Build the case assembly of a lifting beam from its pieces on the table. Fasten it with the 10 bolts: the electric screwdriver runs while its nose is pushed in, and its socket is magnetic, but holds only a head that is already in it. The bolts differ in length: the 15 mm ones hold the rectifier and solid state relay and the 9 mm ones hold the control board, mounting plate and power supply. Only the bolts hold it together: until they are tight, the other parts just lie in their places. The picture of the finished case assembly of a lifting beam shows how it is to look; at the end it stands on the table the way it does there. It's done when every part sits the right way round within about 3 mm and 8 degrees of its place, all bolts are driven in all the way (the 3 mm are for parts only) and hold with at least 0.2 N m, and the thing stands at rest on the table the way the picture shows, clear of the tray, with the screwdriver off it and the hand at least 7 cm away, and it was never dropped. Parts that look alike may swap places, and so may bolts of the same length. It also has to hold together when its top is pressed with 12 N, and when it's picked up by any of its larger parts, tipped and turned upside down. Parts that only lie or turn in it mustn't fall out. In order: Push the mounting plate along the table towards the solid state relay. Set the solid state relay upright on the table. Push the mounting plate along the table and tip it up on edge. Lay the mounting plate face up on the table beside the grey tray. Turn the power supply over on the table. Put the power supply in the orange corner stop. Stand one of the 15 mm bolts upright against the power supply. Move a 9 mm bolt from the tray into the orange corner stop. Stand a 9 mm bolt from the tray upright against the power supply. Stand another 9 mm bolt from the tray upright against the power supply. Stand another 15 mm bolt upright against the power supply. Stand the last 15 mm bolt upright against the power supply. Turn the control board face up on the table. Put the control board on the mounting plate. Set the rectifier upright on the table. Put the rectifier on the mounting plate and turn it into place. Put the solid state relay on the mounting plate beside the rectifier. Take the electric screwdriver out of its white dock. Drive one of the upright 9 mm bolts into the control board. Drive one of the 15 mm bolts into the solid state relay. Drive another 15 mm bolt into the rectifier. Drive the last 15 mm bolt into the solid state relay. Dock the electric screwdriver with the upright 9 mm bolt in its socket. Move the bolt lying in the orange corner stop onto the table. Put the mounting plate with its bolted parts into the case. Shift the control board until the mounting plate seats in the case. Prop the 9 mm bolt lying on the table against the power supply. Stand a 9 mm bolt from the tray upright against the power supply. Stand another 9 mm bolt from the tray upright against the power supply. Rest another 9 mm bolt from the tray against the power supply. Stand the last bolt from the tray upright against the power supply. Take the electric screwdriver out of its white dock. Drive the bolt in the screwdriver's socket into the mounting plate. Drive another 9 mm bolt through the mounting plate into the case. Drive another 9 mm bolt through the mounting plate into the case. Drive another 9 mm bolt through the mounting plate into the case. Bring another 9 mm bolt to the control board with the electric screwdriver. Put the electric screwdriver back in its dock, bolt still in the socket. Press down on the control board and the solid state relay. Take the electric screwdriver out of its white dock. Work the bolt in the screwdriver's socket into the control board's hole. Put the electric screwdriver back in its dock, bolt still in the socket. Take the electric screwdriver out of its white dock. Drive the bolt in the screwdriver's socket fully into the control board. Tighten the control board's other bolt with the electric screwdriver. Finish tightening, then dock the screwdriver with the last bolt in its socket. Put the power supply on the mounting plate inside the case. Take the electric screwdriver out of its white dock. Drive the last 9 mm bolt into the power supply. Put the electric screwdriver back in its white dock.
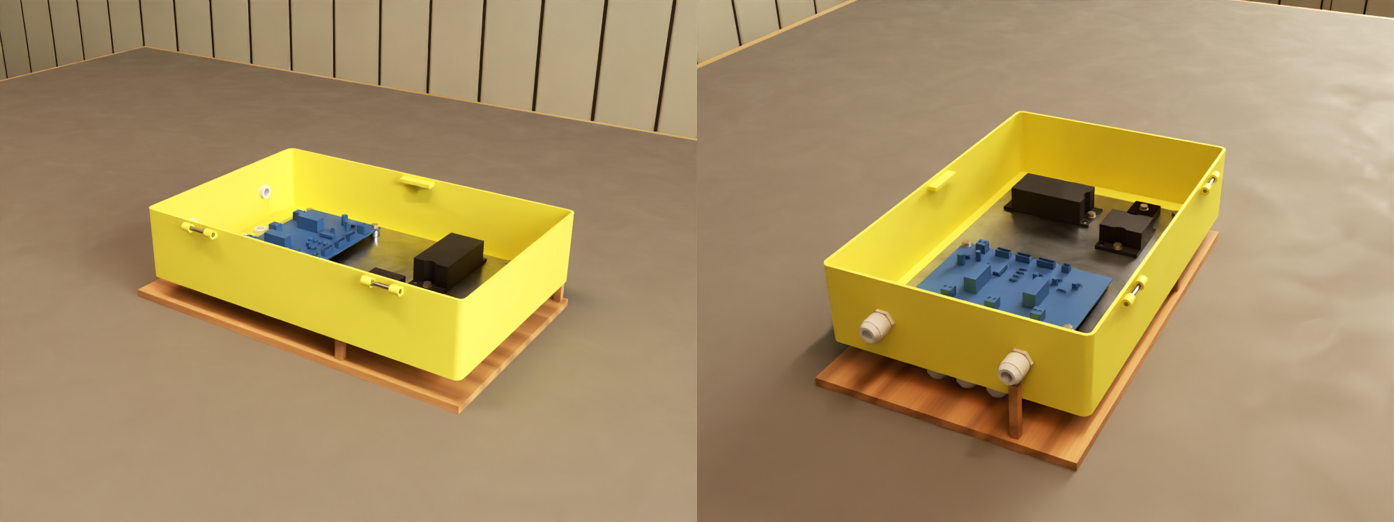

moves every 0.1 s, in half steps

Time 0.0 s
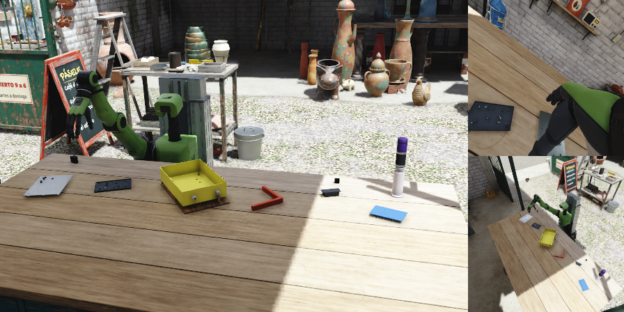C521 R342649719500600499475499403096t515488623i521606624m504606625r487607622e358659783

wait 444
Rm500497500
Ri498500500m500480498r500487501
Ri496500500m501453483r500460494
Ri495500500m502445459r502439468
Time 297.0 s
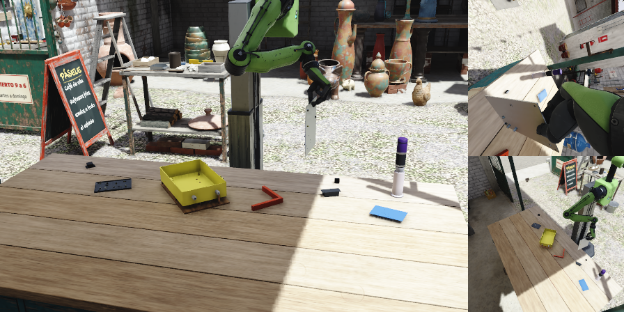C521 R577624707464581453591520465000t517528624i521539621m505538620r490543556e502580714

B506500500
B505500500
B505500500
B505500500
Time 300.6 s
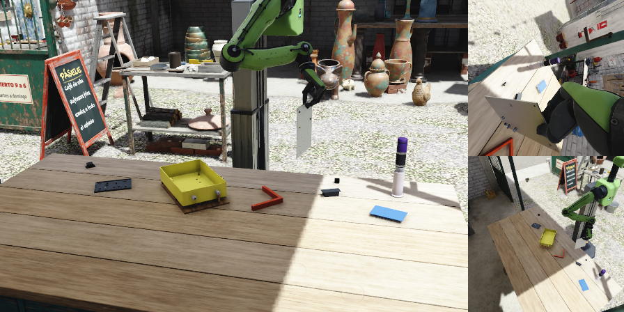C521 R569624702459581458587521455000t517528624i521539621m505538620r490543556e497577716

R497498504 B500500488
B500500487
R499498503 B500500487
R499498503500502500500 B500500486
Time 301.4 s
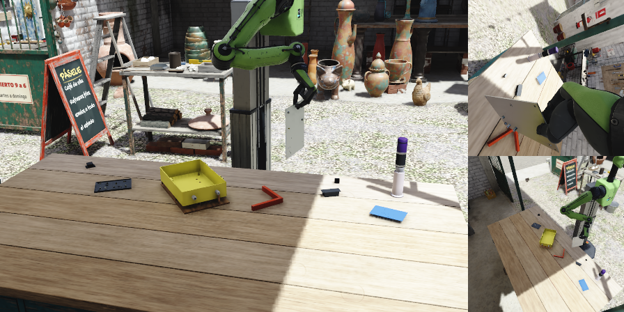C521 R559624700456581462582520447000t517528624i521539621m505538620r490543556e489576719

R499498503 B500500484
R499498503 B500500483
R497498504 B500500482
B500500482
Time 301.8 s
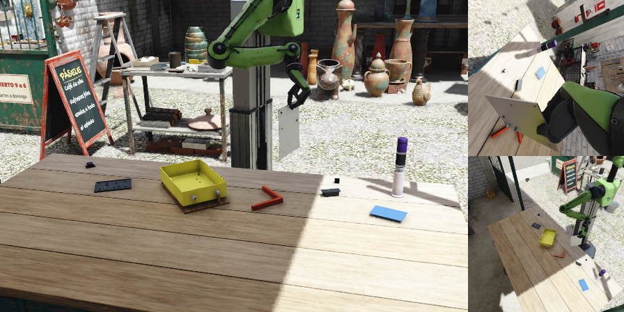C521 R553624699454581464580520443000t517528624i521539621m505538620r490543556e484575721

B500500482
R499498503 B500500482
R499498503500502500500 B500500481
B500500480
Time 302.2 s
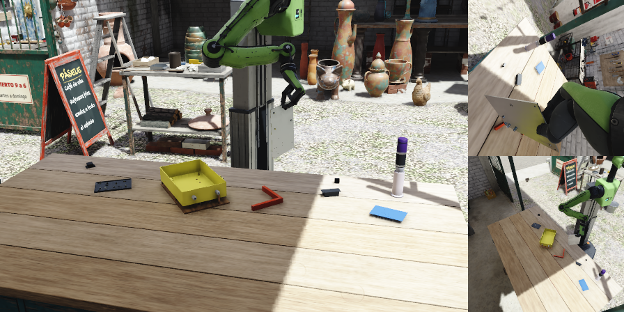C521 R547624699452581467576520438000t517528624i521539621m505538620r490543556e479574724

R499498503 B500500480
B500500480
R499498503 B500500479
B500500479
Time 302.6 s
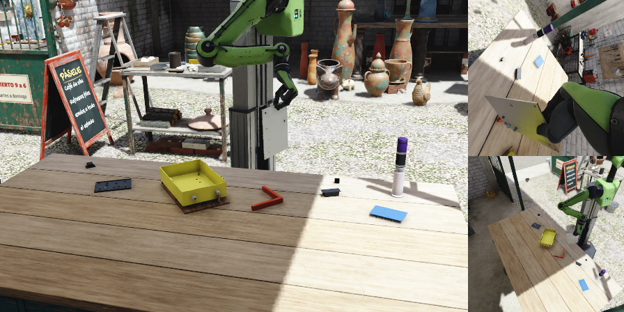C521 R540625699450581470572520434000t517528624i521539621m505538620r490543556e473574728

R499498503 B500500479
B500500478
B500500477
R500498504 B500500478
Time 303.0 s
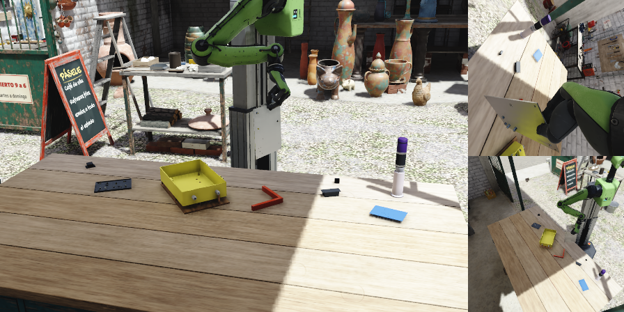C521 R532625699448581473568520429000t517528624i521539621m505538620r490543556e468573732

B500500478
R501498502498502501500 B500500477
R501498502 B500500476
R499498503 B500500476
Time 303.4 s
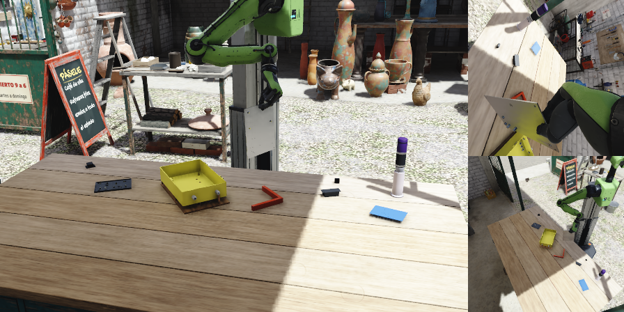C521 R524625700446581477562520424000t517528624i521539621m505538620r490543556e463573737

B500500476
B500500476
B500500476
R502498504 B500500475
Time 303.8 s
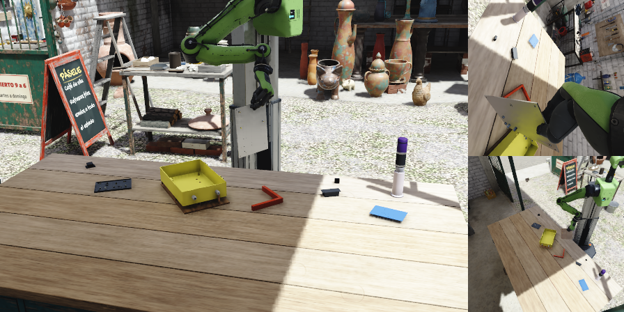C521 R516624702445581481557520420000t517528624i521539621m505538620r490543556e457573743

R500498504 B500500475
B500500475
B500500475
B500500474
